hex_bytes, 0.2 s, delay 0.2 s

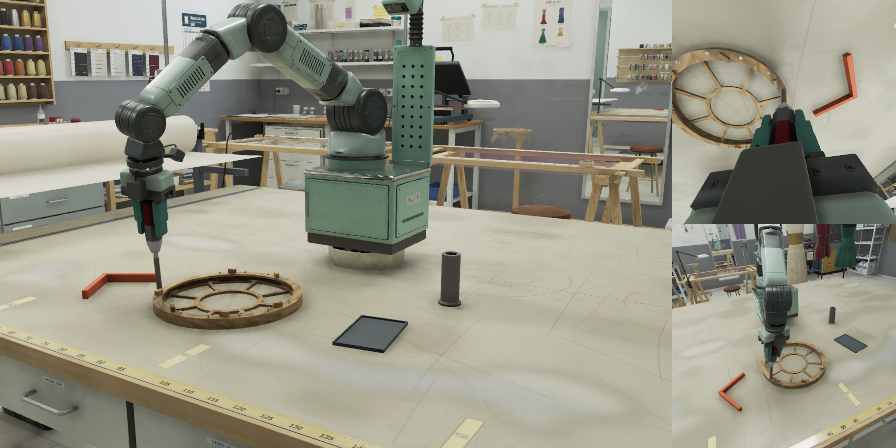R -374 300 1328, -1 98 21, -94 -8 34, 32. Camera 465, 0 22 98, 100 0 0

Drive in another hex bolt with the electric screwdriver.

8837C87FD79F723802FFF
